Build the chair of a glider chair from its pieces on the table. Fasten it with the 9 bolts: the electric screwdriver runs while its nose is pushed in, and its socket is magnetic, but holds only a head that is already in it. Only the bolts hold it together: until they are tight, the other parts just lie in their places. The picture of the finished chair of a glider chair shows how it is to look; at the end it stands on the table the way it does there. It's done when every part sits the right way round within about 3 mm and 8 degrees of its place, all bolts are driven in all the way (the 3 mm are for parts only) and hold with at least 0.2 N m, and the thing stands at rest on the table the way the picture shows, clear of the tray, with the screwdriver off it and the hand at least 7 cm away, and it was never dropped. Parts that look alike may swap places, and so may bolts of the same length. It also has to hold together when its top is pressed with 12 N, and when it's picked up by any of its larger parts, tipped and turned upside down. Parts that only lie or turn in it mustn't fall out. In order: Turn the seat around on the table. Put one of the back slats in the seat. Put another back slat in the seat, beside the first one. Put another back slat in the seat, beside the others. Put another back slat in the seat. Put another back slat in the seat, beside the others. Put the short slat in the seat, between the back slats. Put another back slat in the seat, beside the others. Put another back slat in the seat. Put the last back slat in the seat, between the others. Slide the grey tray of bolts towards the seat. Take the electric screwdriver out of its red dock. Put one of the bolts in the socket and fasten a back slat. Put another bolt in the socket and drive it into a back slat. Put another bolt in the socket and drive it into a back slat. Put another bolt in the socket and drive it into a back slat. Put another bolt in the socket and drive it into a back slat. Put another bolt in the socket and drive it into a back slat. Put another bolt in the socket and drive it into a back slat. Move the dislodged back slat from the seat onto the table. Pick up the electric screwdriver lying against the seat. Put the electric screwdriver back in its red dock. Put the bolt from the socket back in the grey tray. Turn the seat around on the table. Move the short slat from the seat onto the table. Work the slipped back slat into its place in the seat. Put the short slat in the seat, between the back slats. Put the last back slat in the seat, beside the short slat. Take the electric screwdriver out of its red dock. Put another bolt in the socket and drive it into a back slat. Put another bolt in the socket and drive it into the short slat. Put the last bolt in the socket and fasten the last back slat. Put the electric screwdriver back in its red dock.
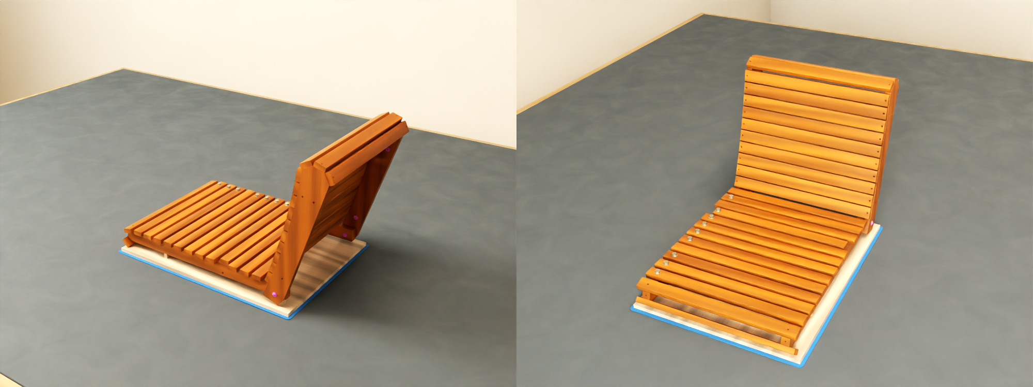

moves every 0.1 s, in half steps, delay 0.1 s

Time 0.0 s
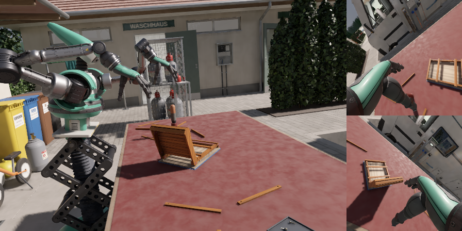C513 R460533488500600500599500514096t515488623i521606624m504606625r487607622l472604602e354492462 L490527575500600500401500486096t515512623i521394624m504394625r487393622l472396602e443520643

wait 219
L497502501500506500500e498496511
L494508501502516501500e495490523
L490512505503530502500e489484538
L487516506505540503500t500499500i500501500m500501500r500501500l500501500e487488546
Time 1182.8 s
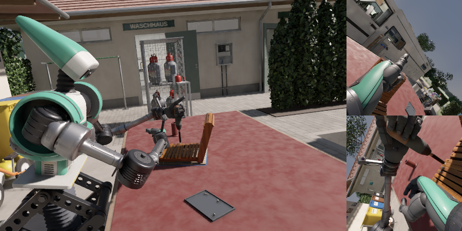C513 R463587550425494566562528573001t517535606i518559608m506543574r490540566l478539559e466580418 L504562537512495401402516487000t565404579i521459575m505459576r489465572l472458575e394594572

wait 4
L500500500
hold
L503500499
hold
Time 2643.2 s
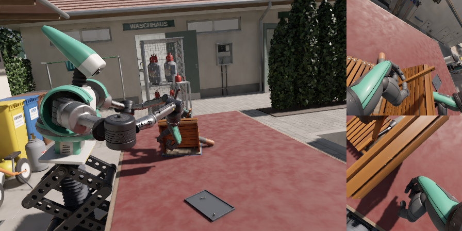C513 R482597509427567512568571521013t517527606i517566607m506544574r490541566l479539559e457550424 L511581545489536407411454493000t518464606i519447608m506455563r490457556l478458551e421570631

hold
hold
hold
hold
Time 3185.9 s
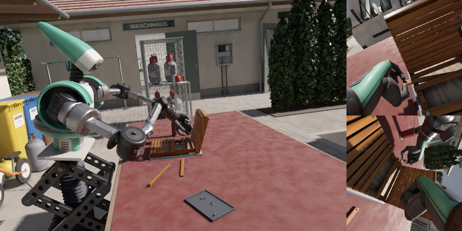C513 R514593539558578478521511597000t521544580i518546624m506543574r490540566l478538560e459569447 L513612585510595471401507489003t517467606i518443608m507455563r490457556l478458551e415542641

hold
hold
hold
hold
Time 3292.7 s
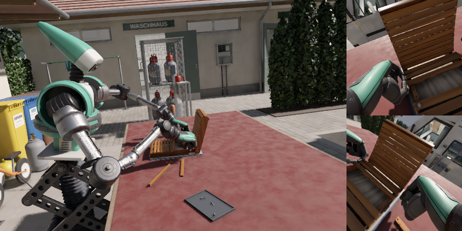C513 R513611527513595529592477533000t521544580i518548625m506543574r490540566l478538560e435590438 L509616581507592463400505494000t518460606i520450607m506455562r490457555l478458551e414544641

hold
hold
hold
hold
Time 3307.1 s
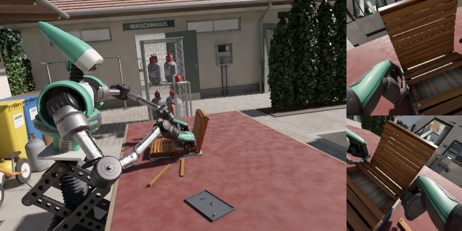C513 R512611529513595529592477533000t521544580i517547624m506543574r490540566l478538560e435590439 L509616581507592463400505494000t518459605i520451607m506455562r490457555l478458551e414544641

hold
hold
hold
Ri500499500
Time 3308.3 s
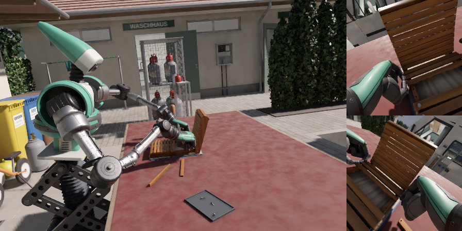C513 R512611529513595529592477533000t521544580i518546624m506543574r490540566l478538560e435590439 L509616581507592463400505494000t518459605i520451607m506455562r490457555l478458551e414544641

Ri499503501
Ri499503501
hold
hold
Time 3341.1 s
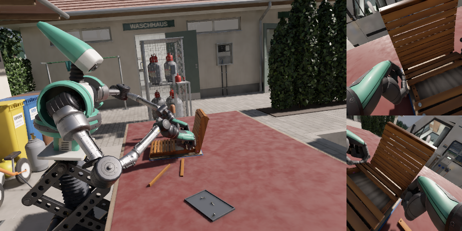C513 R512610529513595529592477533000t521544580i517551625m506543574r490540566l478538560e435590440 L509615581507592463400505494000t517459605i520451607m506455562r490457555l478458551e414544642

Ri500499500
hold
Ri500498500
hold
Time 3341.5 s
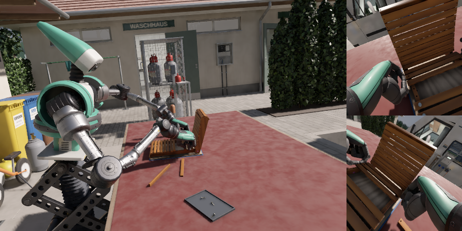C513 R512610529513595529592477533000t521544580i517551625m506543574r490540566l478538560e435590440 L509615581507592463400505494000t517459605i520451607m506455562r490457555l478458551e414544642

Ri500498500
Ri500498499
Ri500497499
hold
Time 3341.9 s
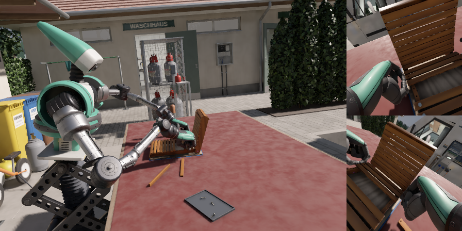C513 R512610529513595529592477533000t521544580i517548625m506543574r490540566l478538560e435590440 L509615581507592463400505494000t517459605i520451607m506455562r490457555l478458551e414544642

hold
hold
Ri500501500
Ri500502501
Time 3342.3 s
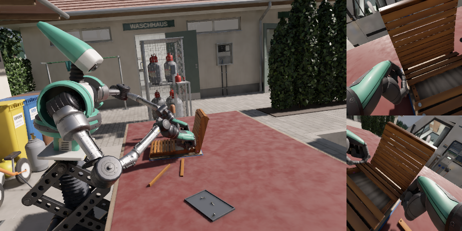C513 R512610529513595529592477533000t521544580i517546624m506543574r490540566l478538560e435590440 L509615581507592463400505494000t517459605i520451607m506455562r490457555l478458551e414544642

hold
Ri499502501
Ri499502501
hold
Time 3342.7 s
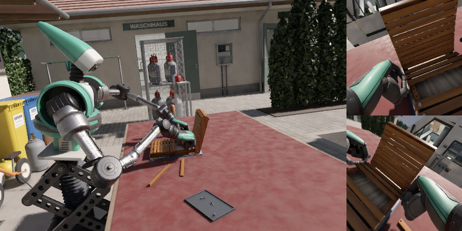C513 R512610529513595529592477533000t521544580i517547624m506543574r490540566l478538560e435590440 L509615581507592463400505494000t517459605i520451607m506455562r490457555l478458551e414544642

hold
hold
Ri499502501
hold
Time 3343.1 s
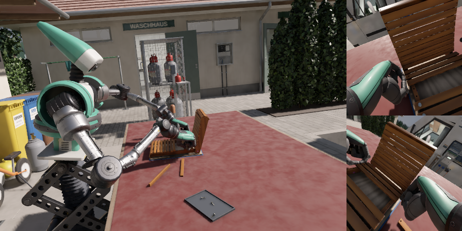C513 R512610529513595529592477533000t521544580i517547624m506543574r490540566l478538560e435590440 L509615581507592463400505494000t517459605i520451607m506455562r490457555l478458551e414544642

hold
hold
hold
Ri500499500
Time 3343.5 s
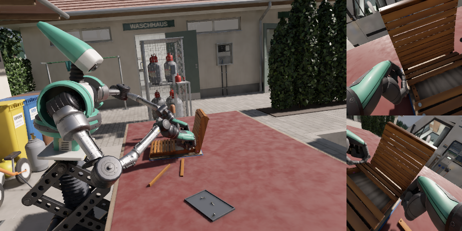C513 R512610529513595529592477533000t521544580i517549625m506543574r490540566l478538560e435590440 L509615581507592463400505494000t517459605i520451607m506455562r490457555l478458551e414544642

Ri500501500
Ri500499500
hold
hold
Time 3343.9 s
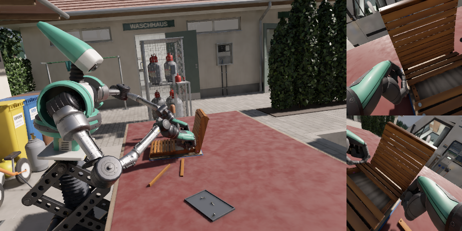C513 R512610529513595529592477533000t521544580i517547624m506543574r490540566l478538560e435590440 L509615581507592463400505494000t517459605i520451607m506455562r490457555l478458551e414544642

hold
hold
hold
hold
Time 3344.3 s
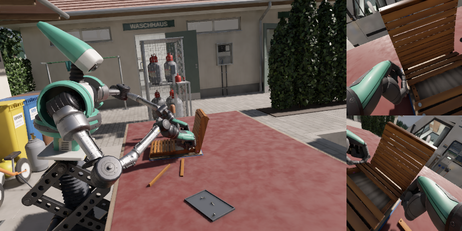C513 R512610529513595529592477533000t521544580i517548625m506543574r490540566l478538560e435590440 L509615581507592463400505494000t517459605i520451607m506455562r490457555l478458551e414544642

hold
hold
hold
hold
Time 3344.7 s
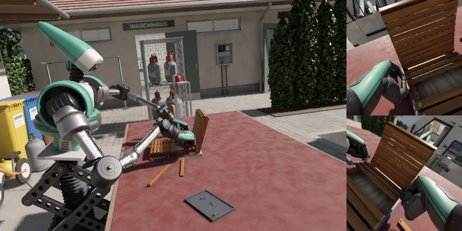C513 R512610529513595529592477533000t521544580i517548625m506543574r490540566l478538560e435590440 L509615581507592463400505494000t517459605i520451607m506455562r490457555l478458551e414544642

hold
hold
hold
hold
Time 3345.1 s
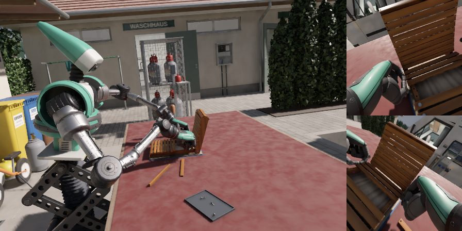C513 R512610529513595529592477533000t521544580i517548625m506543574r490540566l478538560e435590440 L509615581507592463400505494000t517459605i520451607m506455562r490457555l478458551e414544642

hold
hold
hold
hold
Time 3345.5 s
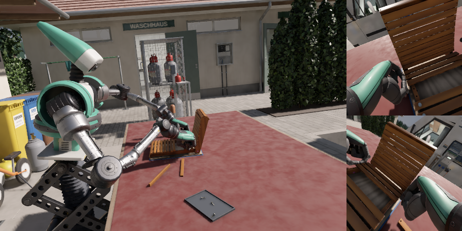C513 R512610529513595529592477533000t521544580i517548625m506543574r490540566l478538560e435590440 L509615581507592463400505494000t517459605i520451607m506455562r490457555l478458551e414544642

hold
hold
hold
hold
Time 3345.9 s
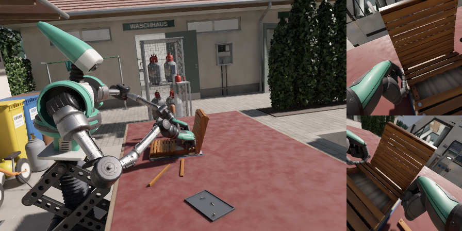C513 R512610529513595529592477533000t521544580i517548625m506543574r490540566l478538560e435590440 L509615581507592463400505494000t517459605i520451607m506455562r490457555l478458551e414544642

hold
hold
hold
hold
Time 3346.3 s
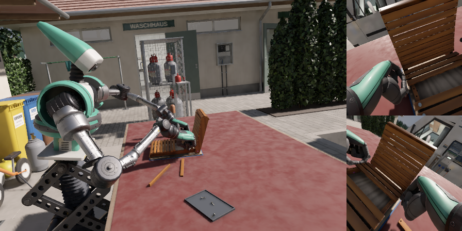C513 R512610529513595529592477533000t521544580i517548625m506543574r490540566l478538560e435590440 L509615581507592463400505494000t517459605i520451607m506455562r490457555l478458551e414544642

hold
hold
hold
hold
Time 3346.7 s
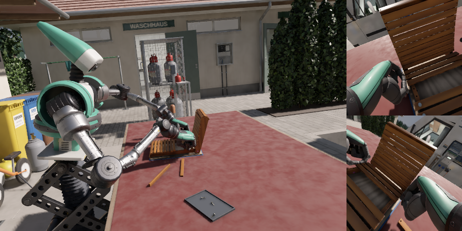C513 R512610529513595529592477533000t521544580i517548625m506543574r490540566l478538560e435590440 L509615581507592463400505494000t517459605i520451607m506455562r490457555l478458551e414544642

hold
hold
hold
hold
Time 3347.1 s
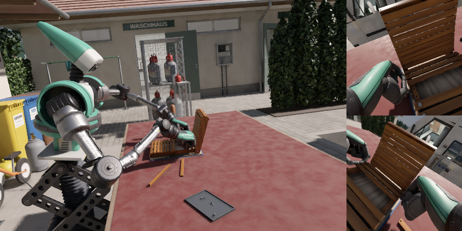C513 R512610529513595529592477533000t521544580i517548625m506543574r490540566l478538560e435590440 L509615581507592463400505494000t517459605i520451607m506455562r490457555l478458551e414544642

hold
hold
hold
hold
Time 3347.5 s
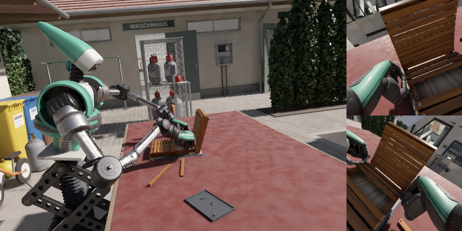C513 R512610529513595529592477533000t521544580i517548625m506543574r490540566l478538560e435590440 L509615581507592463400505494000t517459605i520451607m506455562r490457555l478458551e414544642

hold
Ri500500499
hold
Ri500498499
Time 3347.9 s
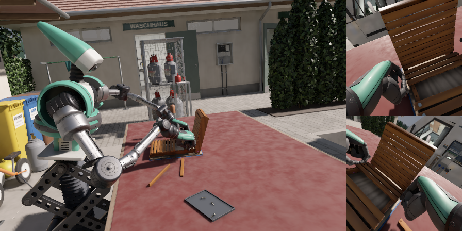C513 R512610529513595529592477533000t521544580i517548624m506543574r490540566l478538560e435590440 L509615581507592463400505494000t517459605i520451607m506455562r490457555l478458551e414544642

hold
Ri500499500
Ri500497499
hold
